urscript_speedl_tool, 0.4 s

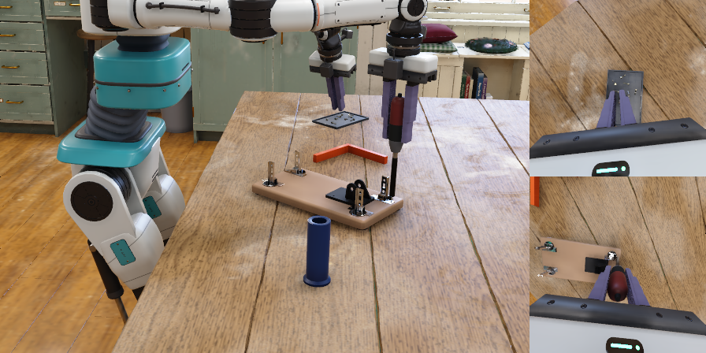R 273 445 1379, 1 100 0, 76 0 -65, 33. L 224 575 2054, 19 94 28, 83 0 -56, 9. Base. Camera 619, 0 36 93, 100 -1 0

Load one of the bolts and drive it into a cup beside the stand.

speedl(in_tool([0.002, -0.007, 0.006, 0.00, 0.00, 0.00]), a=5) # right
rq_move(255) # right
speedl(in_tool([0.000, 0.000, 0.000, 0.00, 0.00, 0.00]), a=5) # left
rq_move(236) # left
set_base([0.000, 0.000, 0.000])
